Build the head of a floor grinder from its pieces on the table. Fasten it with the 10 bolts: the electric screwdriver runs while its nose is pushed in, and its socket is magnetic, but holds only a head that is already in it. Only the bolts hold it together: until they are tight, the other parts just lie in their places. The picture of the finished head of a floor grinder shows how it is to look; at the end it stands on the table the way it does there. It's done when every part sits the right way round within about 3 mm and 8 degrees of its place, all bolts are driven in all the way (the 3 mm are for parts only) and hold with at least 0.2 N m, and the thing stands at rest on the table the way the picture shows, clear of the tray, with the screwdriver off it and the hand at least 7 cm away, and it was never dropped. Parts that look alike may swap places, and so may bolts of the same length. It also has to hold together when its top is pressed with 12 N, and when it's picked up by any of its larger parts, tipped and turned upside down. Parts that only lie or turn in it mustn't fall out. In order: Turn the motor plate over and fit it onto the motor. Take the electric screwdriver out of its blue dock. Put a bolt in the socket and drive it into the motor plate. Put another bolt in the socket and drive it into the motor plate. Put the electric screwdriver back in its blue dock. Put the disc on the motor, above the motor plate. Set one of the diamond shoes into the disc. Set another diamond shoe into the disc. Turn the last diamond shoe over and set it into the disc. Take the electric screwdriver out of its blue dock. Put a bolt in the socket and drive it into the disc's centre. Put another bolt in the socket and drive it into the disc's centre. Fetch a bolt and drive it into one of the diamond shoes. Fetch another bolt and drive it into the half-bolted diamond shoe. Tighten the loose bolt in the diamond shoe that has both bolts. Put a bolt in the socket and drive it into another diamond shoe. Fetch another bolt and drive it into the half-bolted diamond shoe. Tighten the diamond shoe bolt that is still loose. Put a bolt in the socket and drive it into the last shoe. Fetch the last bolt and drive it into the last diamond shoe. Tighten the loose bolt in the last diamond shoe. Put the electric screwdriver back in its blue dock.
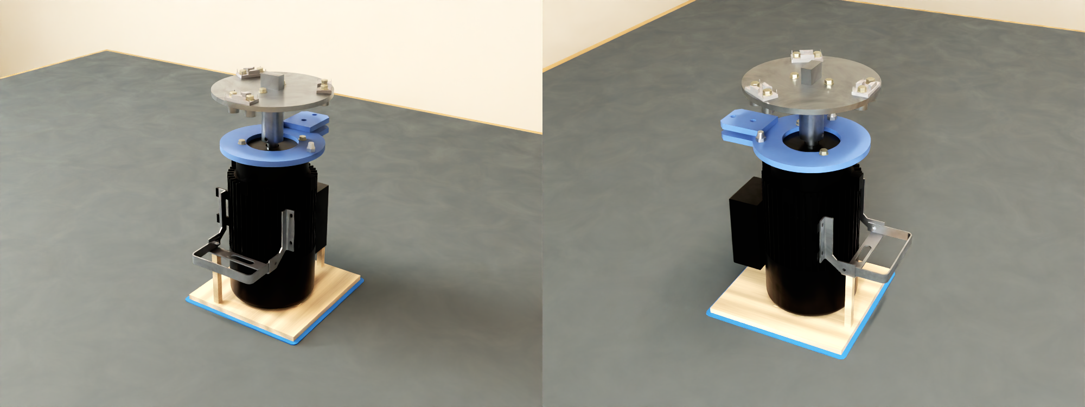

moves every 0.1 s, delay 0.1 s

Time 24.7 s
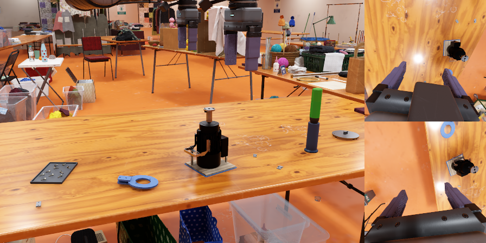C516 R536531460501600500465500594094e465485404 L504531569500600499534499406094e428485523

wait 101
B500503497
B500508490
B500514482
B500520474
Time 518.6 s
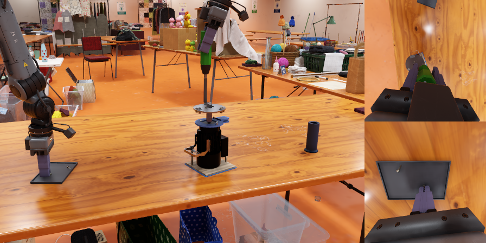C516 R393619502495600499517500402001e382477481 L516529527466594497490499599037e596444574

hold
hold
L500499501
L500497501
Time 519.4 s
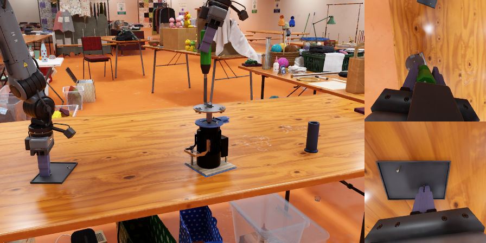C516 R393619502495600499517500402001e382477481 L516529527466594497489499599037e596444574

L500500500
L500501500
hold
hold
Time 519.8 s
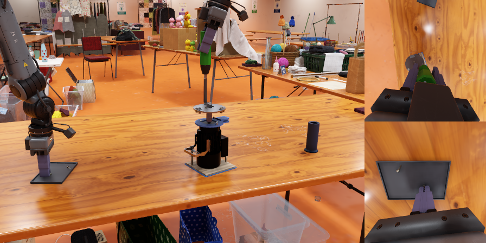C516 R393619502495600499517500402001e382477481 L516529527466594497490499599037e596444574

hold
hold
hold
L500502500
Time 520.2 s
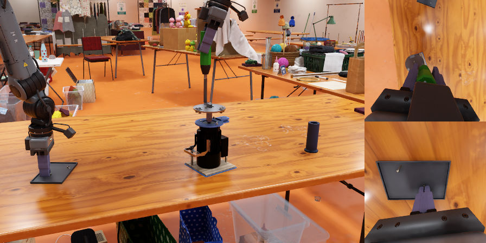C516 R393619502495600499517500402001e382477481 L516529527466594497490499599037e596444574

L500504499
L500505500
L500504500
L501504500
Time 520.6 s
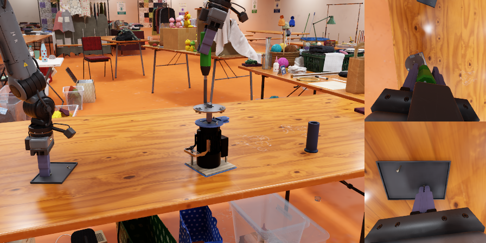C516 R393619502495600499517500402001e382477481 L516530527466594497490499599037e596445574

hold
L500503500
L500503500
hold
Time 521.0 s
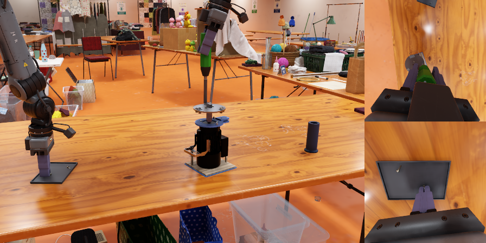C516 R393619502495600499517500402001e382477481 L516530527466594497490499599037e596445574

hold
hold
hold
hold
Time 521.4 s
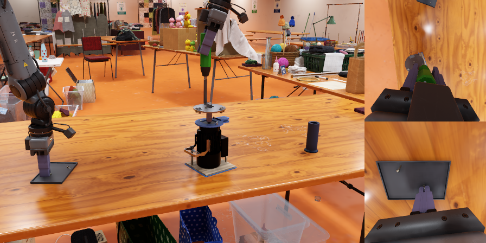C516 R393619502495600499517500402001e382477481 L516531527466594497490499599037e596445574

L500503500
L500503500
hold
hold
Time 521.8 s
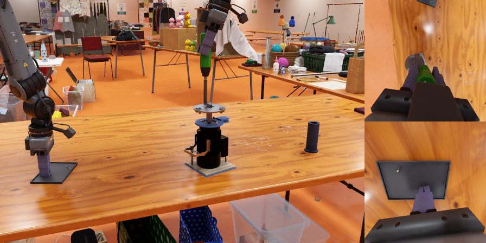C516 R393619502495600499517500402001e382477481 L516531527466594497489499599037e596445574

hold
hold
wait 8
R501497500 L500500500
R502491501 L500497500
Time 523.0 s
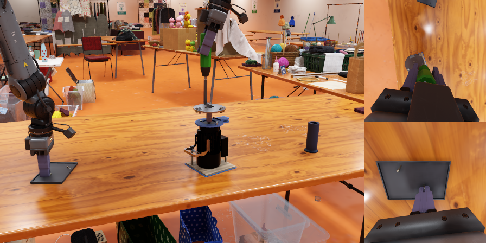C516 R393619502495600499517500402001e382477481 L516531527466594497490499599037e596445574

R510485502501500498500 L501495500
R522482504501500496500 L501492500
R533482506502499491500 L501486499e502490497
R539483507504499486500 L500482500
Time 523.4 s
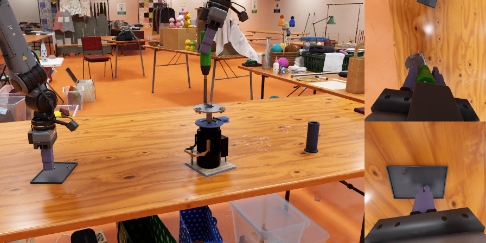C516 R398613503498600500517501402001e380473478 L516529527466594497489500599037e596444574

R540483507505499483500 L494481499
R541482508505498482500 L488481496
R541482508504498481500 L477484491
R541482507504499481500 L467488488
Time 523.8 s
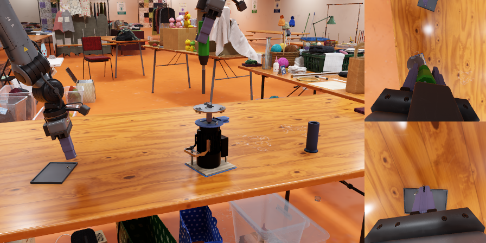C516 R416605506522597507520503402002e377469476 L513521526466594497489500599037e596440571

R540482508504499482500 L464490488
R540481508504499482500 L469491489e482499469
R541481509505499481500 L478493491
R540481507504499481500 L487495494
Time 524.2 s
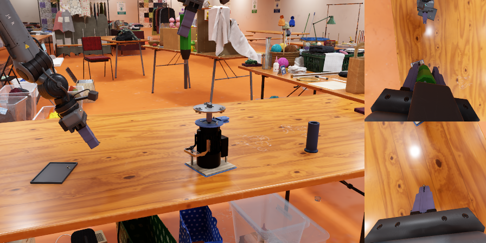C516 R434597510548587513523503403001e376468476 L499516522466594497490499599037e588440556

R540481507504499482500 L494497498500500501500
R540481508504499482500
R540480508504499481500
R538479508503499481500e512513504
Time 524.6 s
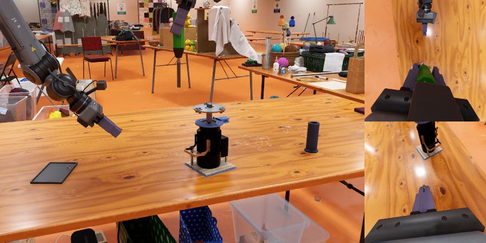C516 R453588513570569520525502403001e379472478 L495515520465594497489499599037e586440553

R539479508503499482500
R539479507504499482500
R538479507504500481500
R538479507503500482500
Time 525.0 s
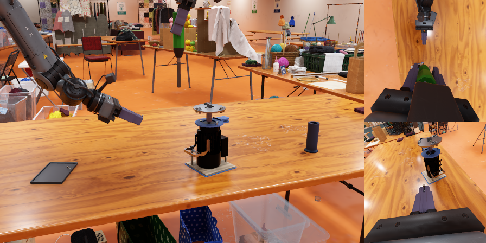C516 R470579517586545524527500404001e384478480 L495515520465594497489499599037e586440553

R539479508503500484500
R539479507503500485500
R535482507502500490500
R529486506
